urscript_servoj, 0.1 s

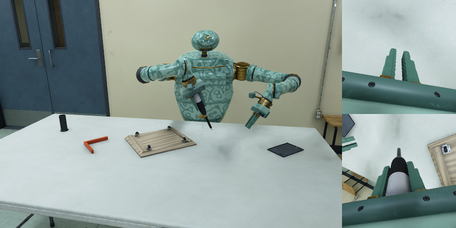R joints 110 22 -81 78 -102 102 10, 570 -30 219, -10 41 -91, 24 -87 -42, 31. L joints 92 59 -79 101 -96 74 -73, 557 211 113, 14 -55 -82, -99 -7 -13, 13. Torso joints 202. Base. Camera 1825 -62 578, -95 -9 -30, -9 100 -2
servoj([1.9142, 0.3882, -1.4111, 1.3581, -1.7723, 1.7887, 0.1793]) # right
rq_move(183) # right
servoj([1.6001, 1.0309, -1.3780, 1.7650, -1.6718, 1.2958, -1.2722]) # left
rq_move(226) # left
set_torso([0.202])
set_base([0.000, 0.000, 0.0000])

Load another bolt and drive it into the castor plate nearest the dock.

servoj([2.0280, 0.4565, -1.5407, 1.4826, -1.8690, 1.8975, 0.1781]) # right
rq_move(253) # right
servoj([1.6909, 1.0366, -1.4613, 1.6579, -1.7572, 1.4769, -1.6440]) # left
rq_move(219) # left
